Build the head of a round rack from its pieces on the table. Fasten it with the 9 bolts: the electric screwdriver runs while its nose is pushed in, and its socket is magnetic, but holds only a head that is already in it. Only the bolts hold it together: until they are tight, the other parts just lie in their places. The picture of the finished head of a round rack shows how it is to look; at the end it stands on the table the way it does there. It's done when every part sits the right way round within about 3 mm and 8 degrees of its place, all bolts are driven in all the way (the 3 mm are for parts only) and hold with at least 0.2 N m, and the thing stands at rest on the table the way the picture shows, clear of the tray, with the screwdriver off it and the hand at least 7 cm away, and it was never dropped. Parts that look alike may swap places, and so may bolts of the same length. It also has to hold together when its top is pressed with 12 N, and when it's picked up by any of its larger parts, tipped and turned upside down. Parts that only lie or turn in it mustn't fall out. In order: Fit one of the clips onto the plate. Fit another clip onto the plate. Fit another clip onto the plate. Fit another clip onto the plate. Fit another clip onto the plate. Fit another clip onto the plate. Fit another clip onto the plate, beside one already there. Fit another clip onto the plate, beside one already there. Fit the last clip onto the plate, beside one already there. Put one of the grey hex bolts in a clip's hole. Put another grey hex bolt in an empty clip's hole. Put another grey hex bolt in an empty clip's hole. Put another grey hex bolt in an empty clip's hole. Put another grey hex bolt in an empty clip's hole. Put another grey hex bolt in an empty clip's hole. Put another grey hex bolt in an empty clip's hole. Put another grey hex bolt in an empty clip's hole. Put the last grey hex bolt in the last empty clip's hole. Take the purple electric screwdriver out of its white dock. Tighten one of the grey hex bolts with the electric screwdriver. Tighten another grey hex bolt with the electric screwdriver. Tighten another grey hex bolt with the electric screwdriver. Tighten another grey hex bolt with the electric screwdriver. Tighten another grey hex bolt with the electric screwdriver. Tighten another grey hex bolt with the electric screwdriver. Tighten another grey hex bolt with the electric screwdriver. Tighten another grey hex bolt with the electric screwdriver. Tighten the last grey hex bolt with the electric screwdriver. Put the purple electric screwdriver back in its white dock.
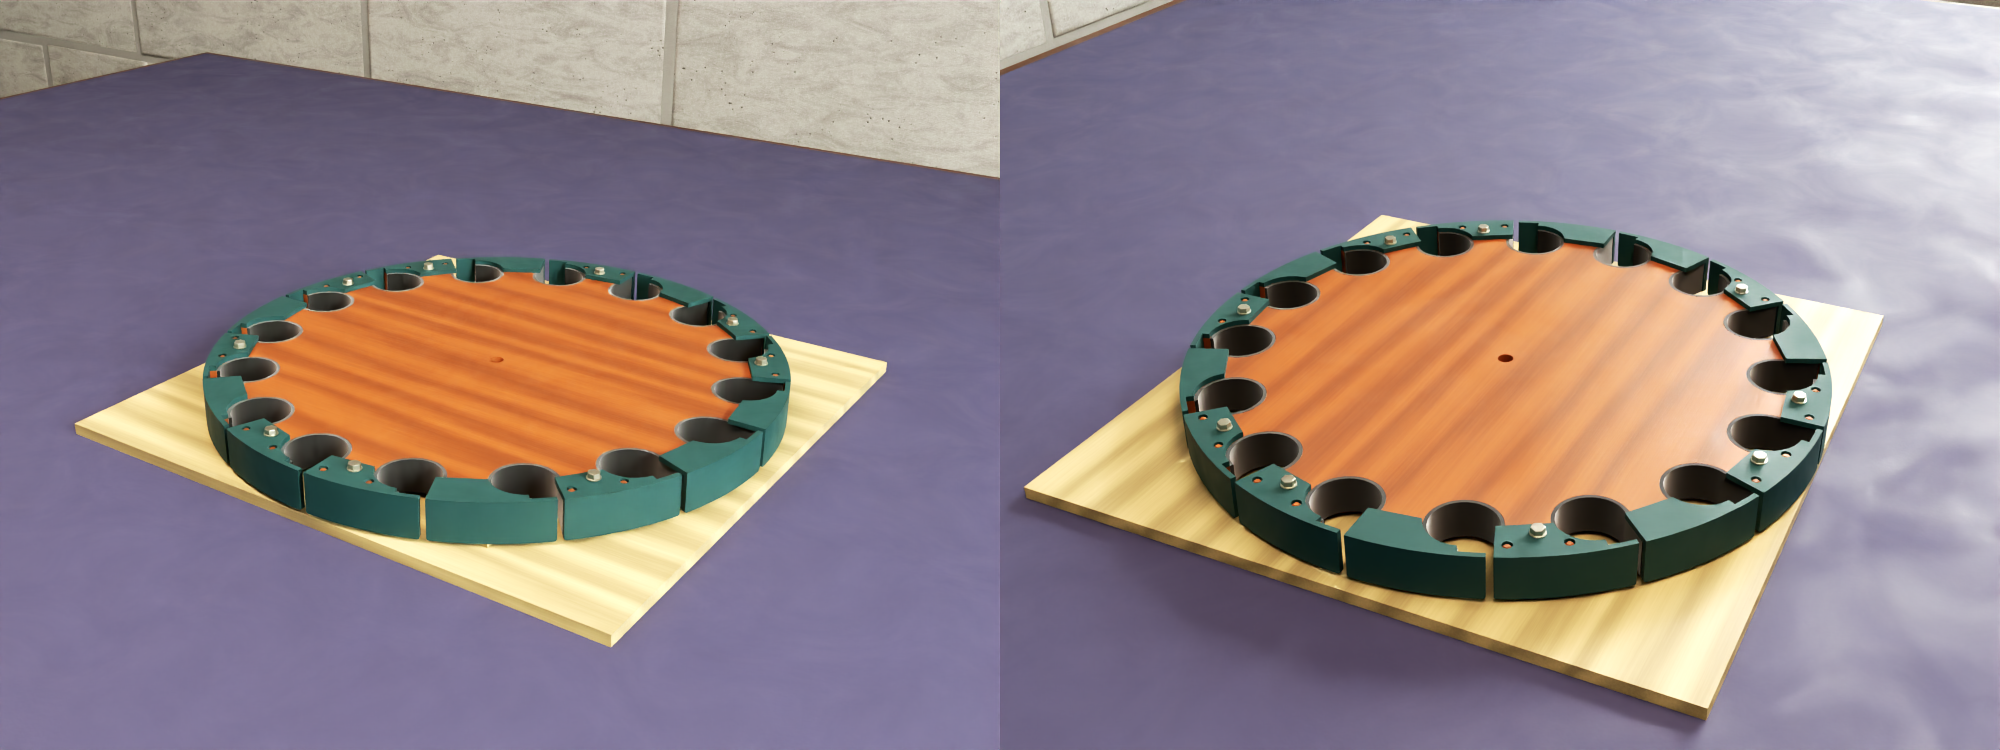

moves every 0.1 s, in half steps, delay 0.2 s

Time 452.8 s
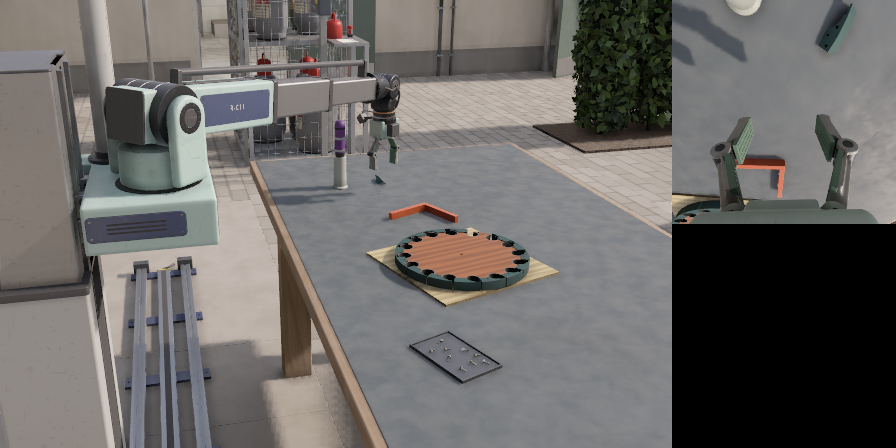C521 R533657774502600502566498575072e520598753

R501516577501418497500
R499518573501418497500
R497520570501416497500
R497526570499418498500
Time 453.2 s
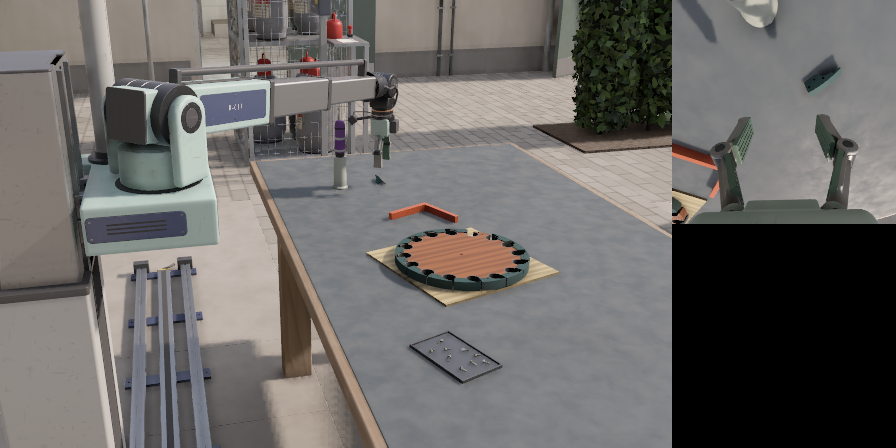C521 R534660787502600502524498597072e520600766

R497534573499424498500
R498542567499438498500
R498548547502460499500
R499544523502478499500
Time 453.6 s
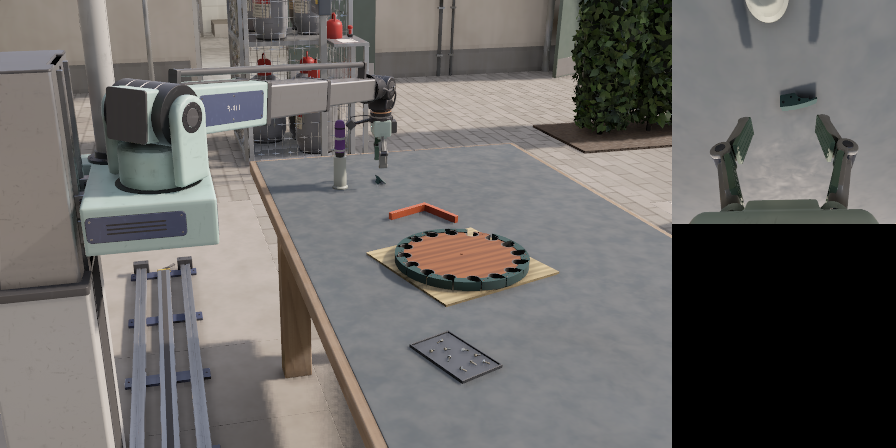C521 R534665798502600502481498598072e520605777

R499528507
hold
R500504500
hold
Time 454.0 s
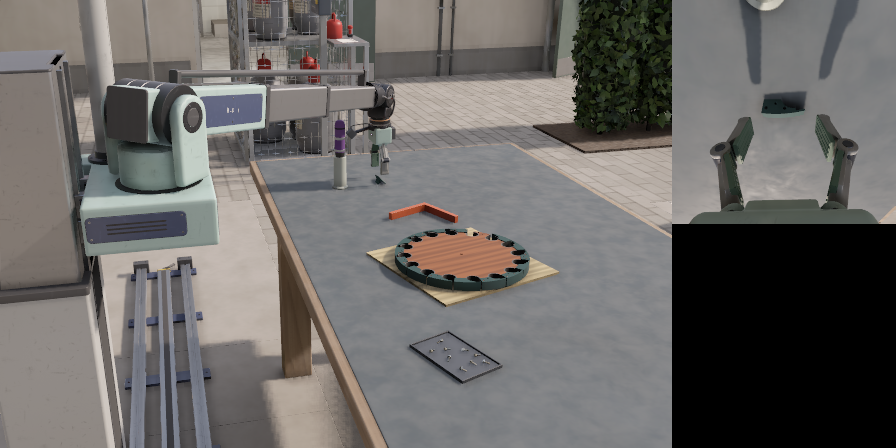C521 R534670801502600503471498596072e520610780

hold
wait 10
R500514500
R500530500
R500538500
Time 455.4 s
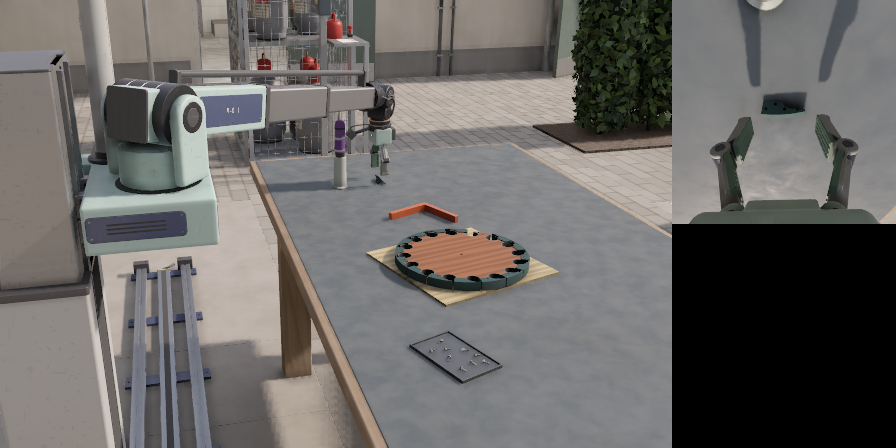C521 R534671801502600503471498596072e520610780

R500530500500500500481
hold
hold
hold
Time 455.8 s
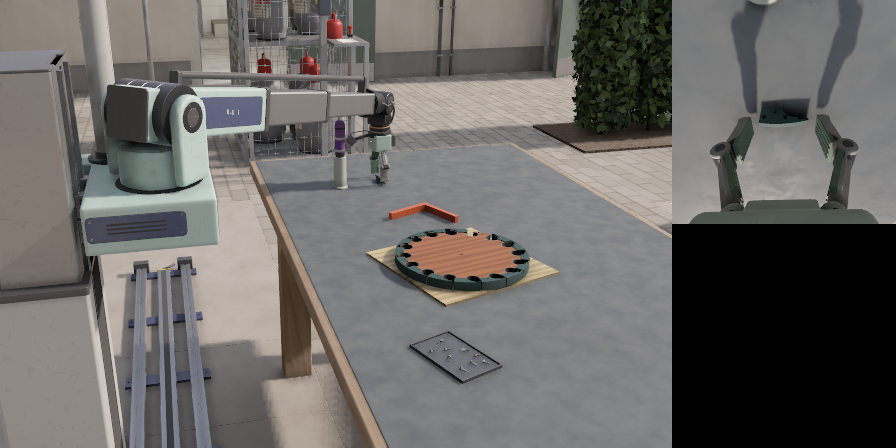C521 R534676801502600503471498596071e520615780

hold
hold
R500500500500500500495
hold
hold
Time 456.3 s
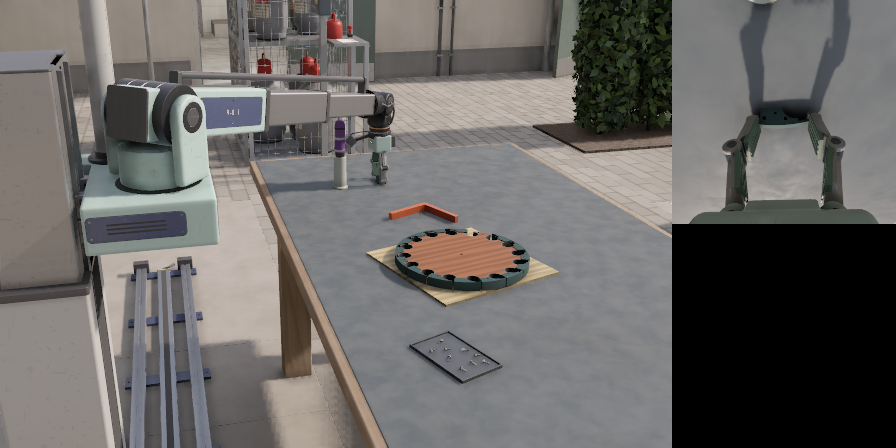C521 R534676801502600503471498596056e520615780

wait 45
R500488500500502500500
R499470498500504500500
R499452485503516496500
R496444468506534494500
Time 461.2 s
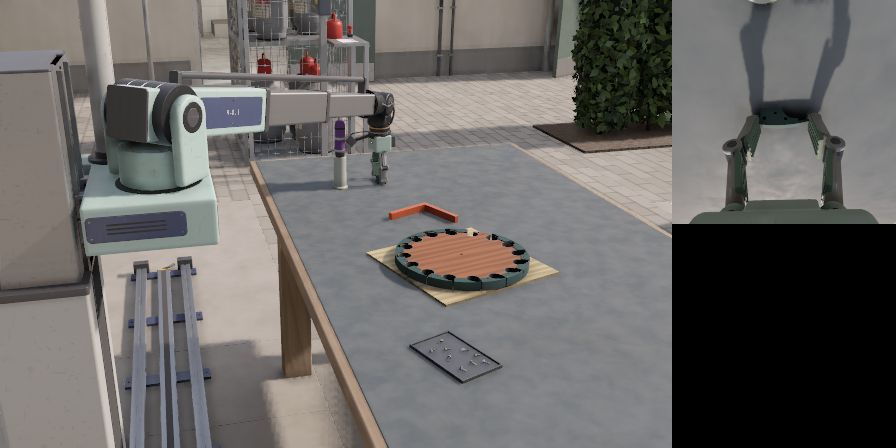C521 R534675801502600503472498596056e520614780

R493448447510554490500
R491456434517568489500
R492466427518574488500
R492472422521576488500
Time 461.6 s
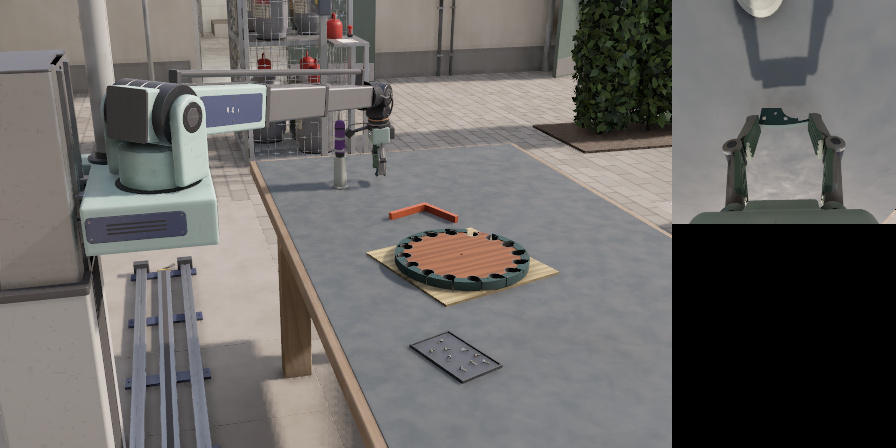C521 R533667796507600506492495600056e516606771

R495480421524576489500
R496484418526576493500
R497488415528576494500
R496492413529576495500
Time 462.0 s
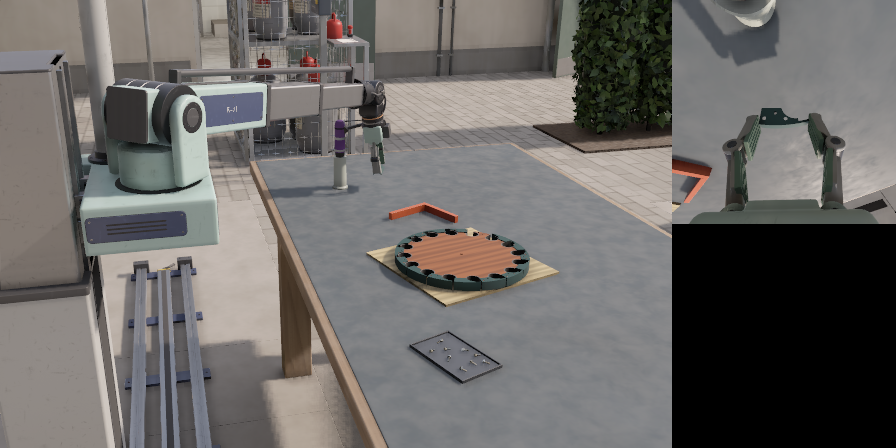C521 R531662783517598513533482592056e509603754

R495492412532574496500
R494494410533574498500
R493494408536572499500
R492498411537572500500
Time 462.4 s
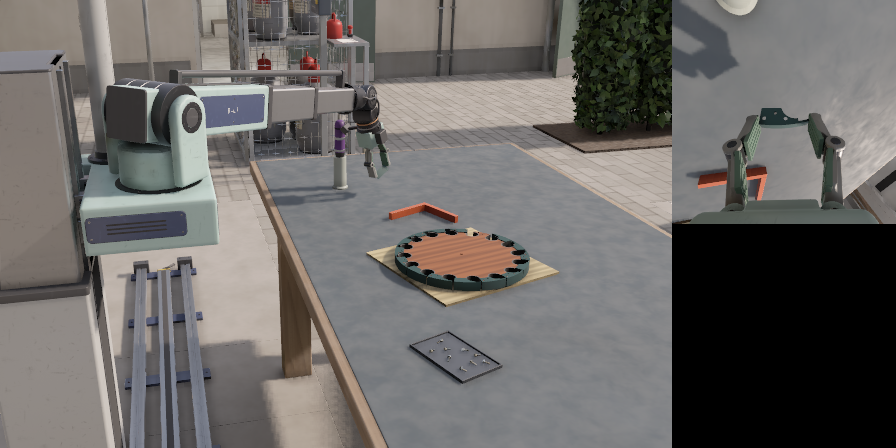C521 R530661769527594520567466566056e502604735

R492500411539570501500
R493500413540570503500
R494502410543570504500
R491504409544568505500
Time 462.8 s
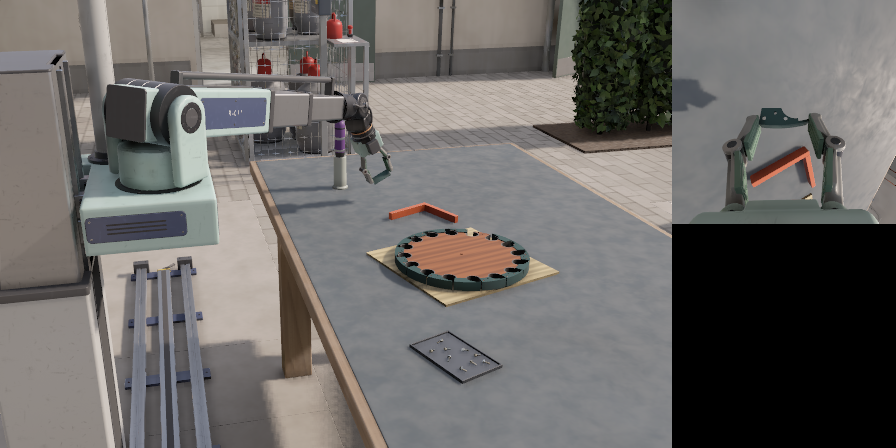C521 R529661754537589527586456525056e495606717

R494506410547566506500
R495508412548564508500
R498512412550564509500
R499516414551562511500
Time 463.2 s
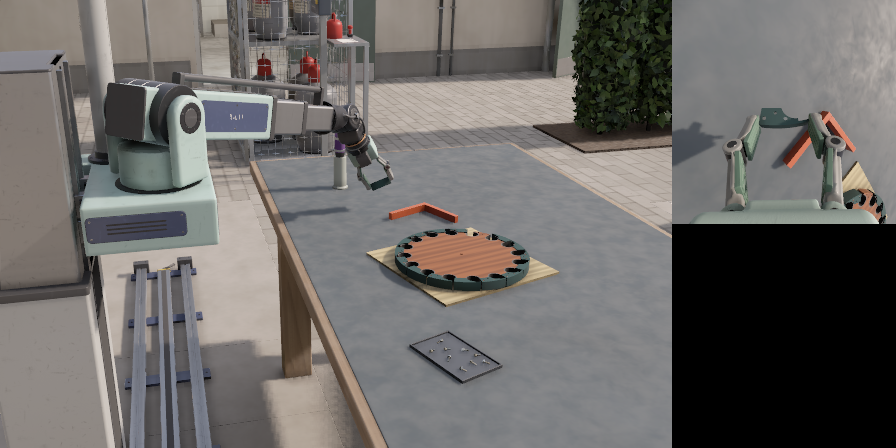C521 R528661740546582533589459479056e488609700

R502522417554560511500
R508524423554558511500
R513534436552552512500
R518544449547546511500
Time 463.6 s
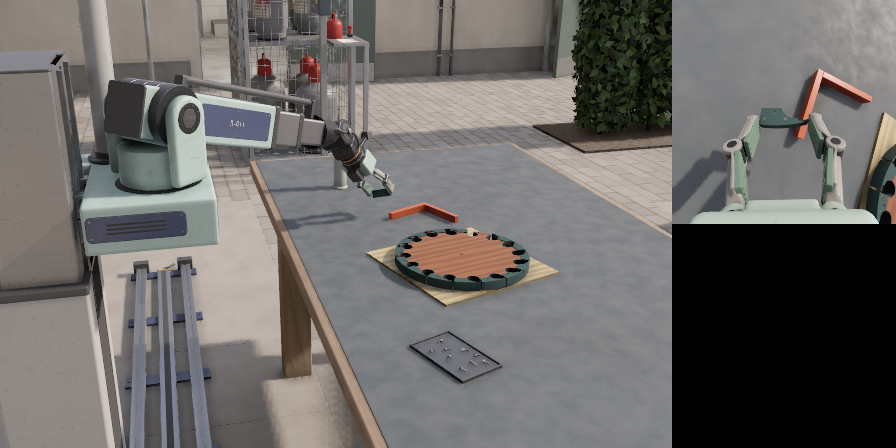C521 R528664726554574539576476440056e483615683

R522550470534532509500
R523550487521520505500
R516538500508508502500
hold
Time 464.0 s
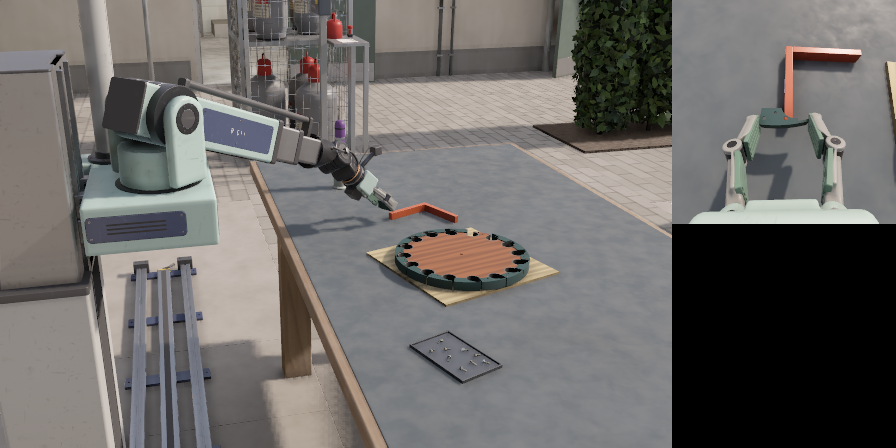C521 R531671719560567543560497420056e483624676

hold
hold
hold
hold
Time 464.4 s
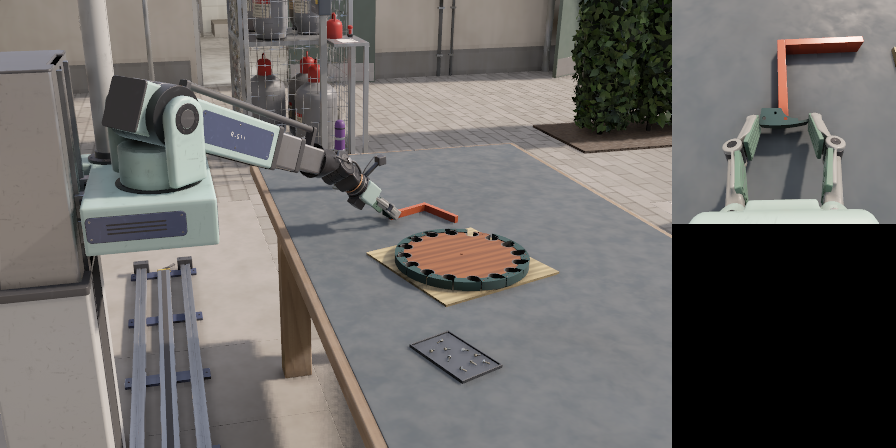C521 R532674719561567543558499418056e484627677

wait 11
R503504501498502501500
R505508502496502502500
R506510503
R504508503
hold
R500502500500500500516
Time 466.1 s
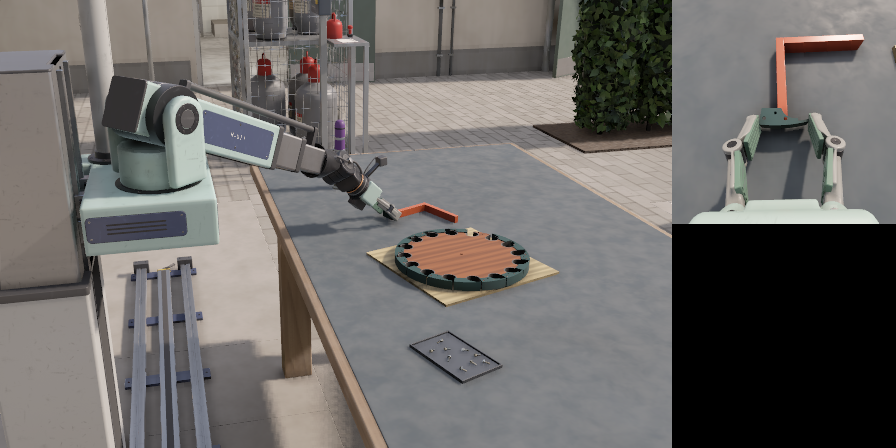C521 R533675719561568541557499418056e485627678

hold
hold
hold
hold
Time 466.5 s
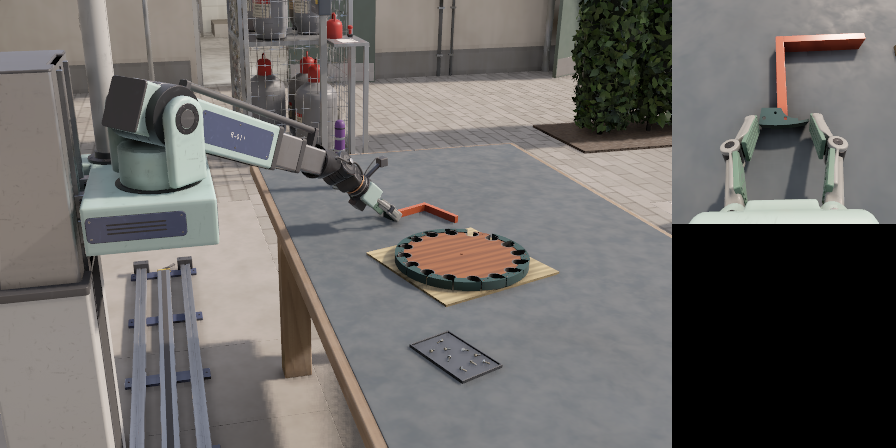C521 R533676719561568541557499418072e485628678

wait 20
R500498500
R500482500
R500462500498498501500
R498456501489492501500
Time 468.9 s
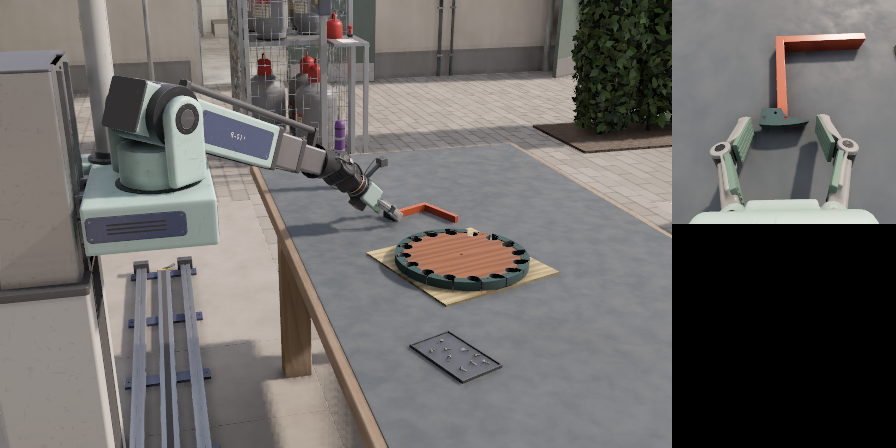C521 R533675719561568541557499418072e485627678

R497462504476482502500
R499476507462468502500
R501488511452458504500
R501496511448448506500
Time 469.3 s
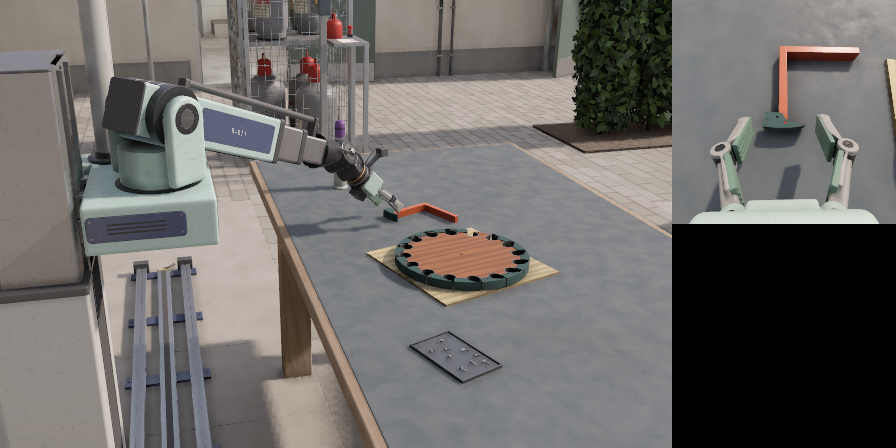C521 R533669720557573538564491424072e487619680

R501498513447444507460
R501500513448440508460
R501500515448438510460
R501502513452436513480
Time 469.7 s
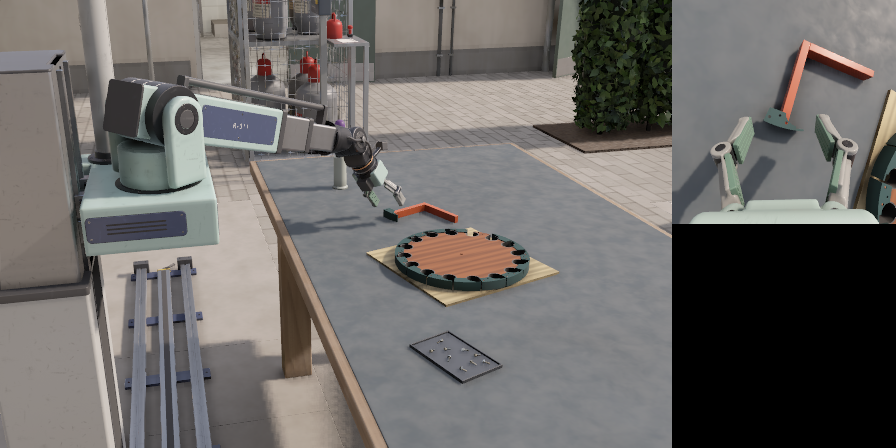C521 R533669721544585530584474452048e494613686

R500502512454436516500
R500502512458434519500
R501502511460434519500
R500500512463432520500
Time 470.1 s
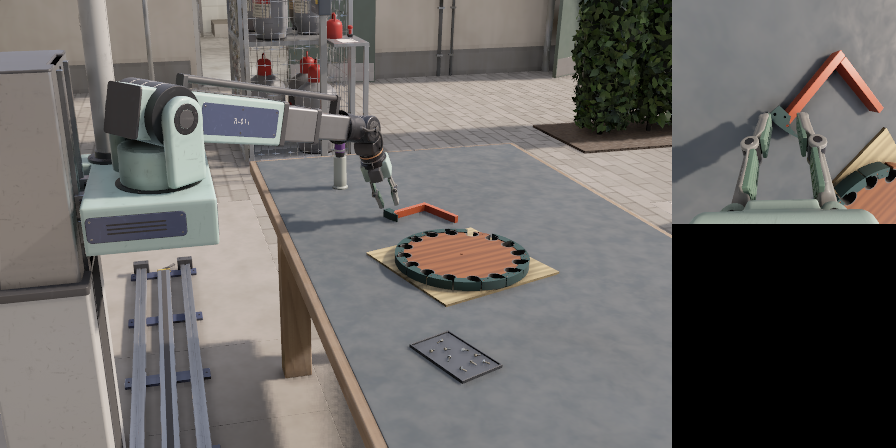C521 R533669723527594519596474492029e503609694

R498500513467432523500
R497502511472434524500
R499506510477440524500
R501512506483454519500
